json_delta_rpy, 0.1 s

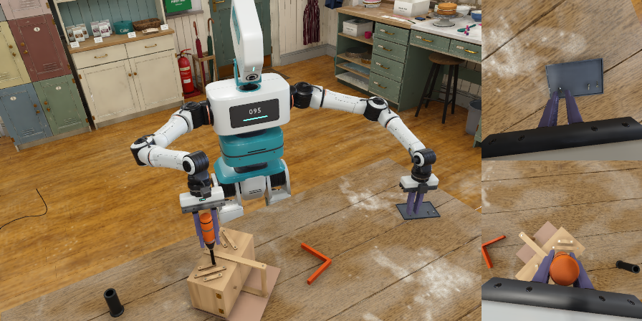R 608 -290 1022, 27 -1 -96, -5 -100 0, 37. L 477 552 794, 0 0 -100, 19 98 0, 17. Base. Camera 1455 -338 1854, -82 16 -55, 25 97 -8

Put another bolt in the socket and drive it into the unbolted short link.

{"right": {"grip": 0.00}}
